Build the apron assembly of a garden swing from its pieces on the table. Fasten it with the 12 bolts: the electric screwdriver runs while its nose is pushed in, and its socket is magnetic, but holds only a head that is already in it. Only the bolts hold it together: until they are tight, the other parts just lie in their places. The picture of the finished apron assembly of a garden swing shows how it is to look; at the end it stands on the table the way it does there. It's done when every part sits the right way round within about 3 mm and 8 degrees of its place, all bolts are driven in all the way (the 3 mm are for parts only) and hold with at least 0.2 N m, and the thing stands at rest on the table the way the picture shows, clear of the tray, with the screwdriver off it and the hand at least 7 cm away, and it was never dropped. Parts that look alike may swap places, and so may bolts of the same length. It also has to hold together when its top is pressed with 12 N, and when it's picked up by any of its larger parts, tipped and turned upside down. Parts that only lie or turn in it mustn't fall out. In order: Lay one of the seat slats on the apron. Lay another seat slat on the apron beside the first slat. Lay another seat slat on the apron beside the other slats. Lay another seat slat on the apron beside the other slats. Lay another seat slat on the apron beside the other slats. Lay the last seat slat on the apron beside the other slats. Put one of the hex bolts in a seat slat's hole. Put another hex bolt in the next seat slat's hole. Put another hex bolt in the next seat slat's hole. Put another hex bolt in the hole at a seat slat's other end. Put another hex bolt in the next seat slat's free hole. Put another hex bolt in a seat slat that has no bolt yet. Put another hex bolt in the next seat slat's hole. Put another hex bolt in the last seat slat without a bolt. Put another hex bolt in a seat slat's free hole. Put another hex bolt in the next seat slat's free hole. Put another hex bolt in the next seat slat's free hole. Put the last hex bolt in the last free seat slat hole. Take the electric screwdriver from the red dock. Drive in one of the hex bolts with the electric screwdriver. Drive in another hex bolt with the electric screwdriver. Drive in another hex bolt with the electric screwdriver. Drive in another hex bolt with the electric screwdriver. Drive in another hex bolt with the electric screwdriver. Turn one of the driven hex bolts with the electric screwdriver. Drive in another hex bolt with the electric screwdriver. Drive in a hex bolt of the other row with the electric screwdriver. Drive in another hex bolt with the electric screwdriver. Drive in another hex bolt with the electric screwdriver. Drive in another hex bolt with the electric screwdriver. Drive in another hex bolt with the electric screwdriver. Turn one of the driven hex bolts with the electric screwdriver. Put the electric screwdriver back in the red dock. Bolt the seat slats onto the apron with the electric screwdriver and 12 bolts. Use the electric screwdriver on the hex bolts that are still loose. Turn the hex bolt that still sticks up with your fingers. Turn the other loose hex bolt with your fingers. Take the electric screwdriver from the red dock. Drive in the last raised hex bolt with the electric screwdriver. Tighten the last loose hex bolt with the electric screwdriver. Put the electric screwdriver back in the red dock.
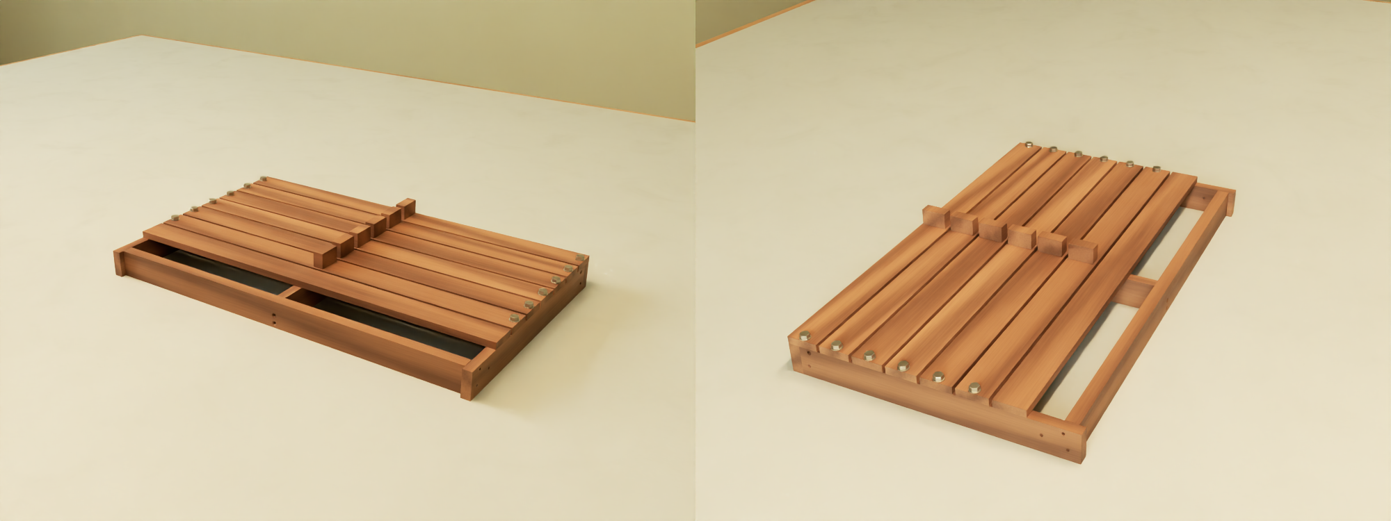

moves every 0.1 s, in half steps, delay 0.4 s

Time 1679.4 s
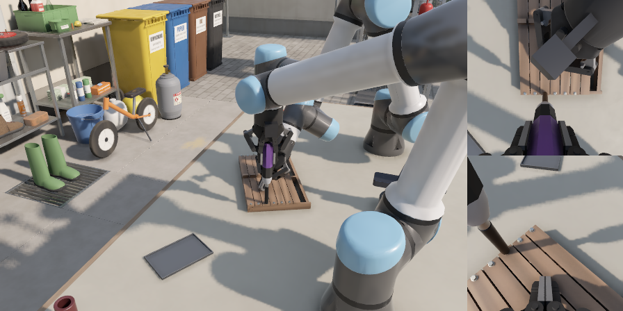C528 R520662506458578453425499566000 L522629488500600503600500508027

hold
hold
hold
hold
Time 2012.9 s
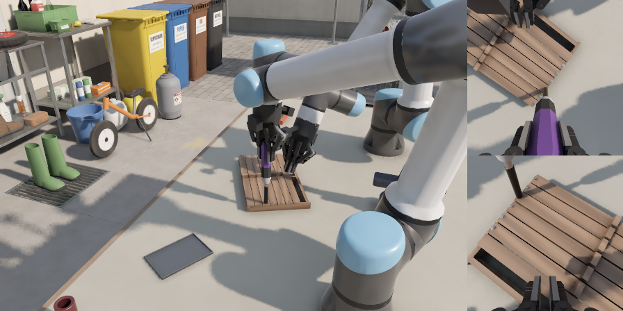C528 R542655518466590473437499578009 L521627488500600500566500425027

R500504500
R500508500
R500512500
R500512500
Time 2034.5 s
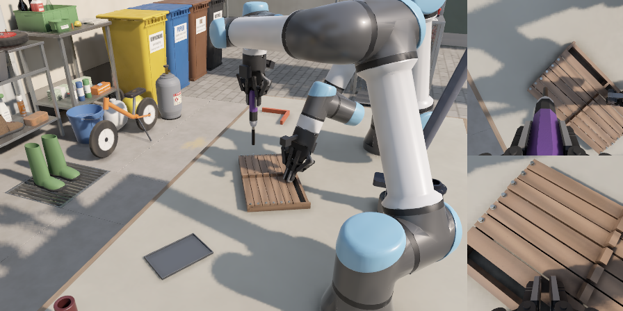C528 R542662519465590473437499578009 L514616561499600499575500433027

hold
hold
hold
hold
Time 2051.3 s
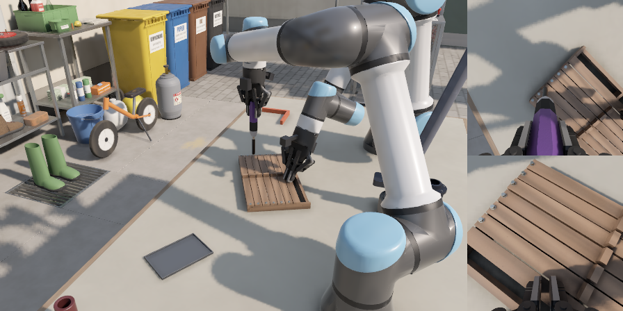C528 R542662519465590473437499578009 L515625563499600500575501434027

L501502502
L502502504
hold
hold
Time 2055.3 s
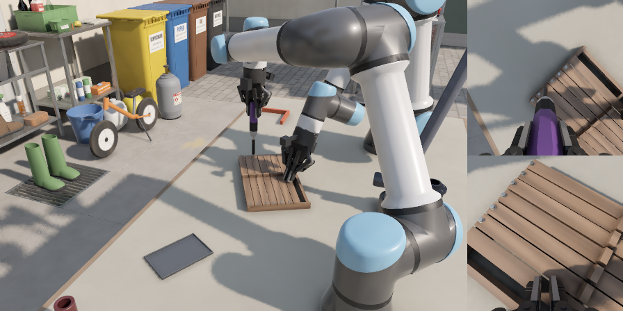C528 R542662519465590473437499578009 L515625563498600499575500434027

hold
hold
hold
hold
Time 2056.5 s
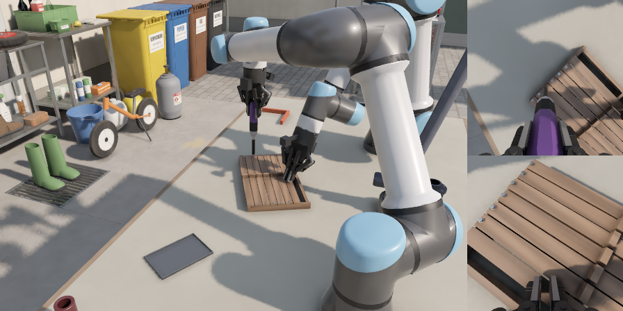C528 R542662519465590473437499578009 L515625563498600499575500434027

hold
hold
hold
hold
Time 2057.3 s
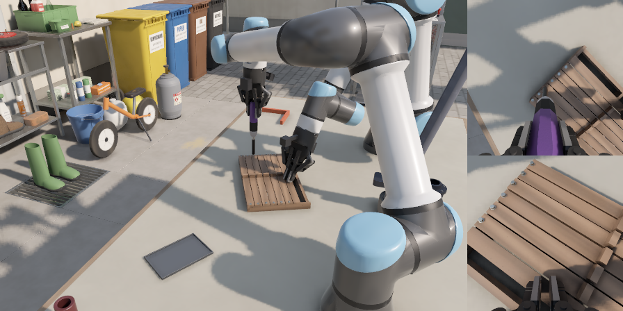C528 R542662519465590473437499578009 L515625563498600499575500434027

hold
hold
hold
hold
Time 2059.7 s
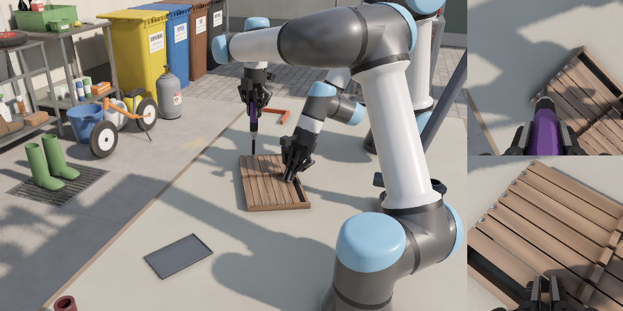C528 R542662519465590473437499578009 L515625563498600499575501434027

hold
hold
hold
hold
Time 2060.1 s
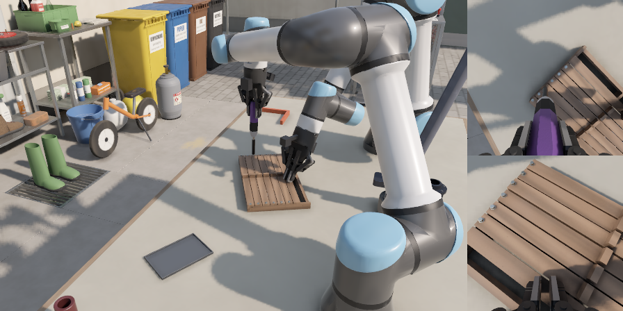C528 R542662519465590473437499578009 L515625563498600499575501434027

hold
hold
hold
hold
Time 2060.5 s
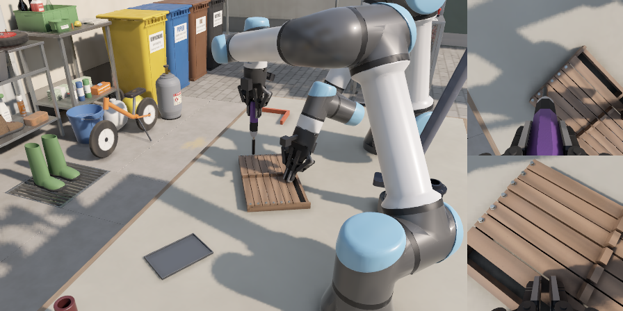C528 R542662519465590473437499578009 L515625563498600499575501434027

hold
hold
hold
hold
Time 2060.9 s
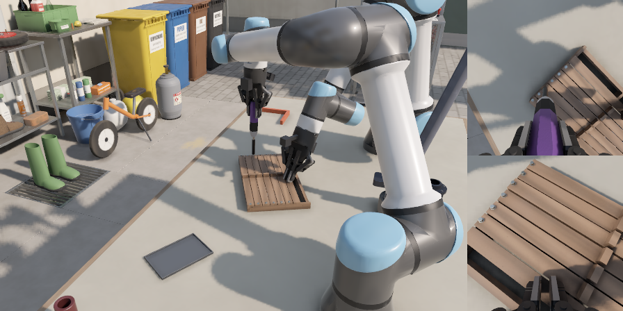C528 R542662519465590473437499578009 L515625563498600499575501434027

hold
hold
hold
hold
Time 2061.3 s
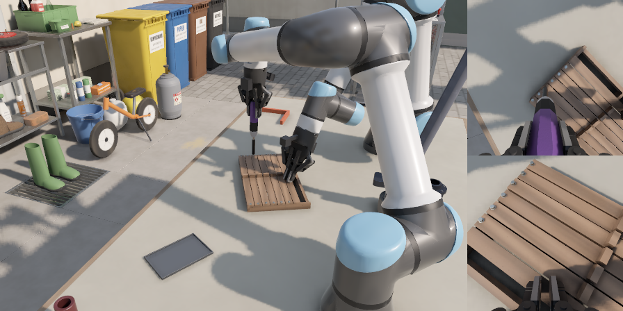C528 R542662519465590473437499578009 L515625563498600499575501434027

hold
hold
hold
hold
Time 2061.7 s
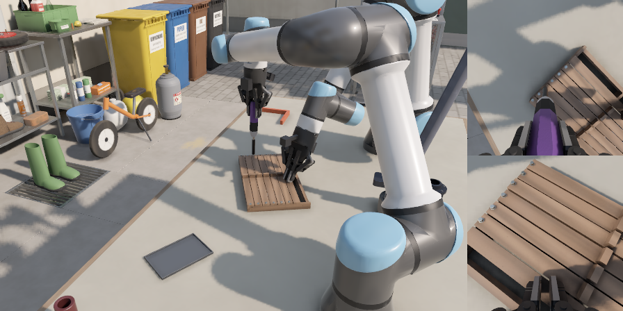C528 R542662519465590473437499578009 L515625563498600499575501434027

hold
hold
hold
hold
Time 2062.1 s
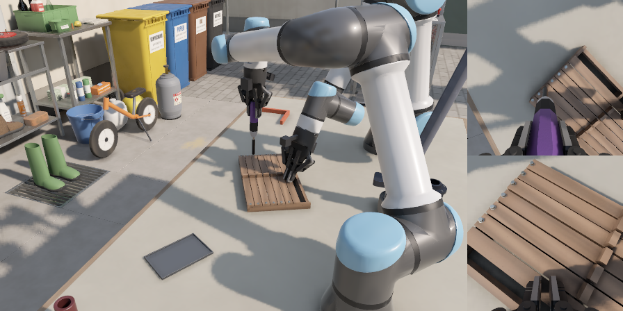C528 R542662519465590473437499578009 L515625563498600499575501434027

hold
hold
hold
hold
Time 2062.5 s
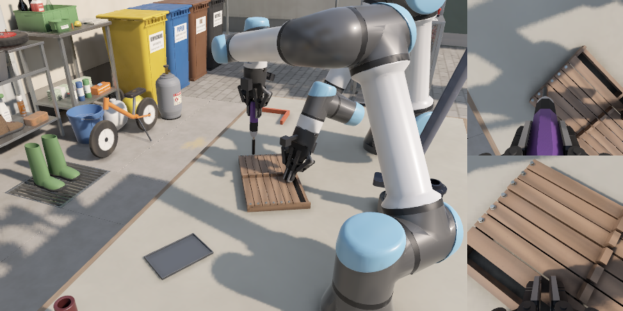C528 R542662519465590473437499578009 L515625563498600499575501434027

hold
hold
hold
hold
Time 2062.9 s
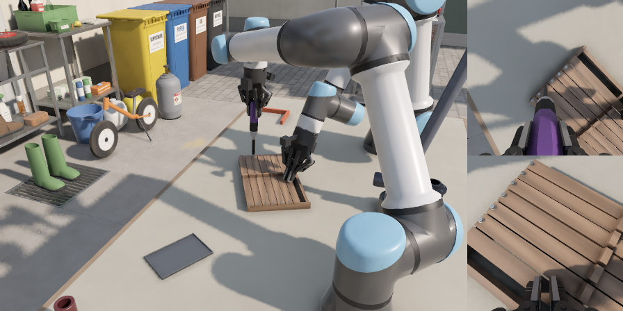C528 R542662519465590473437499578009 L515625563498600499575501434027

hold
hold
hold
hold
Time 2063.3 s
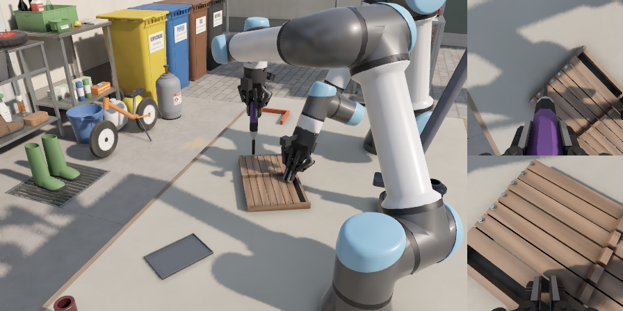C528 R542662519465590473437499578009 L515625563498600499575501434027

hold
hold
hold
hold
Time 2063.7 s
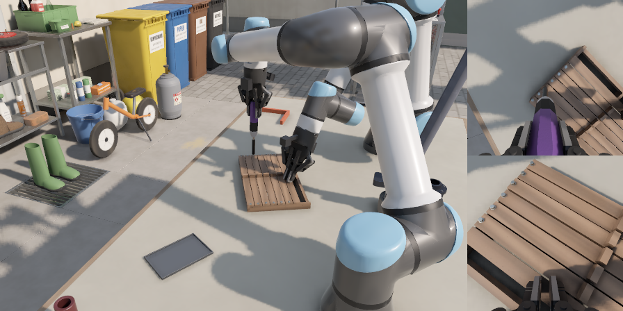C528 R542662519465590473437499578009 L515625563498600499575501434027

hold
hold
hold
hold
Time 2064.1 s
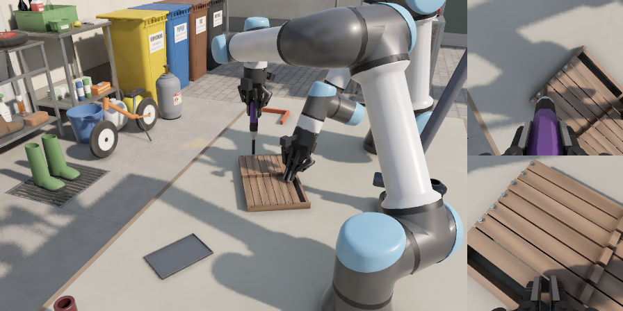C528 R542662519465590473437499578009 L515625563498600499575501434027

hold
hold
hold
hold
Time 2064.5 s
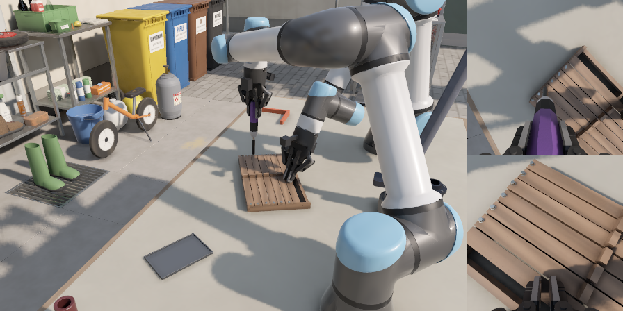C528 R542662519465590473437499578009 L515625563498600499575501434027

hold
hold
hold
hold
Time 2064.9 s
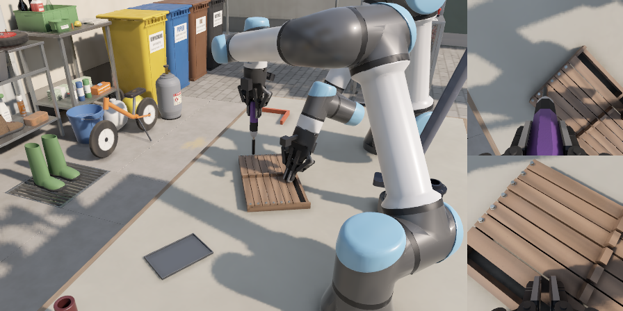C528 R542662519465590473437499578009 L515625563498600499575501434027

hold
hold
hold
hold
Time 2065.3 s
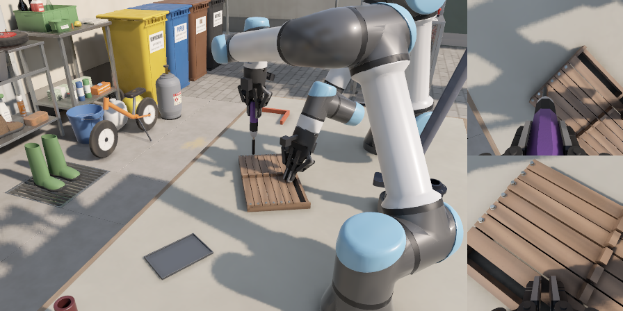C528 R542662519465590473437499578009 L515625563498600499575501434027

hold
hold
hold
hold
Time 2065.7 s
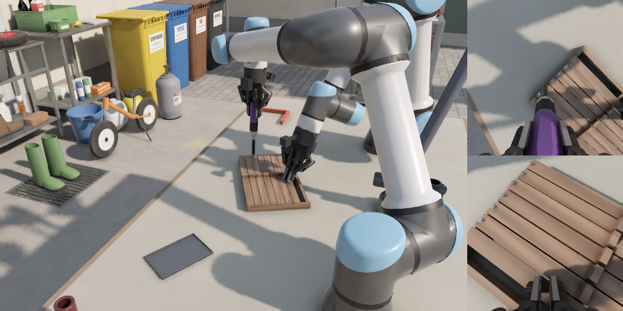C528 R542662519465590473437499578009 L515625563498600499575501434027

hold
hold
hold
hold
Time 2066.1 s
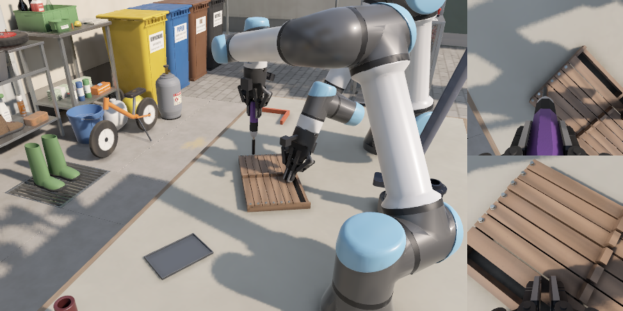C528 R542662519465590473437499578009 L515625563498600499575501434027

hold
hold
hold
hold
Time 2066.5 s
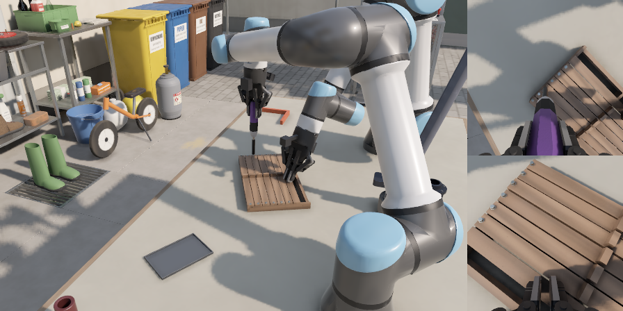C528 R542662519465590473437499578009 L515625563498600499575501434027

hold
hold
hold
hold
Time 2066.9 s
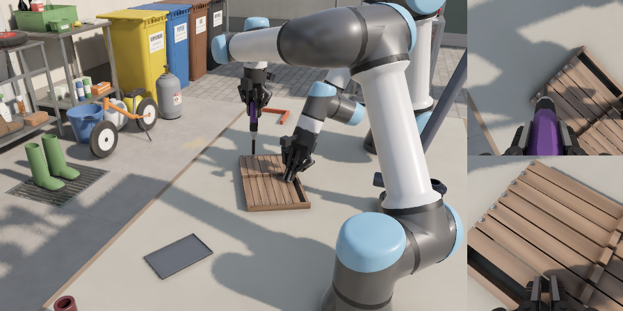C528 R542662519465590473437499578009 L515625563498600499575501434027

hold
hold
hold
hold
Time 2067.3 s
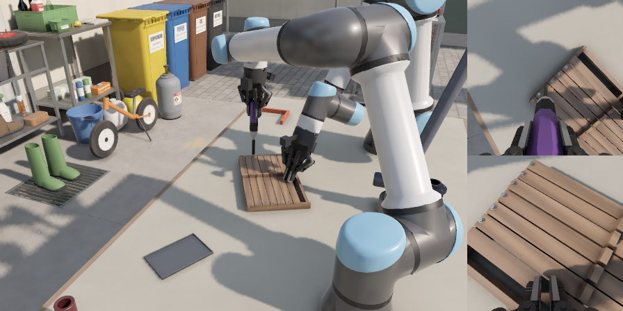C528 R542662519465590473437499578009 L515625563498600499575501434027

hold
hold
hold
hold
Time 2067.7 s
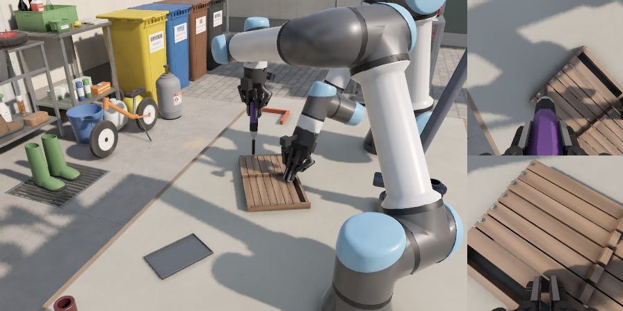C528 R542662519465590473437499578009 L515625563498600499575501434027

hold
hold
hold
hold
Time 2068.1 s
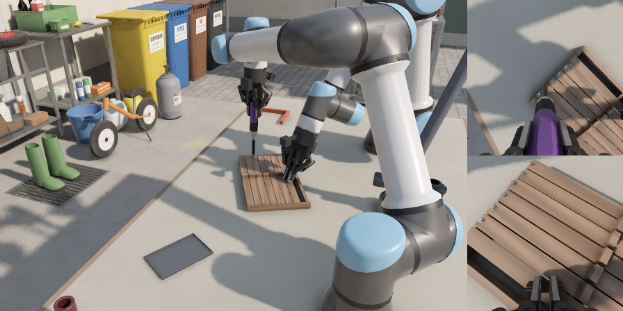C528 R542662519465590473437499578009 L515625563498600499575501434027

hold
L503504501
L503508501
L503510501
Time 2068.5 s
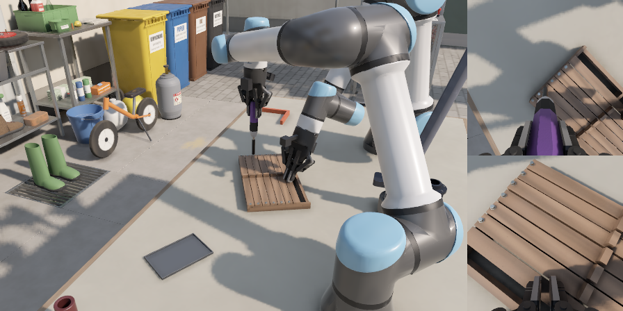C528 R542662519465590473437499578009 L515625563498600499575501434027

hold
L501508502
L501510502
hold
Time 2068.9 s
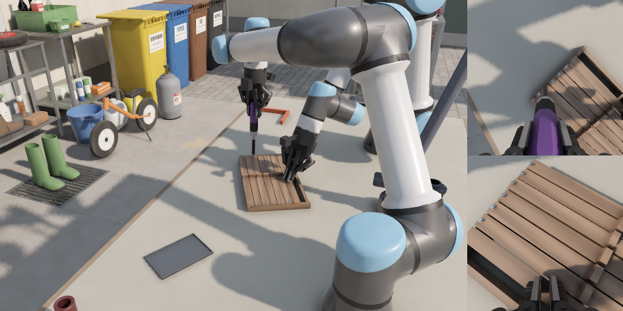C528 R542662519465590473437499578009 L515626563498600499575501434027

L503510501
hold
hold
hold
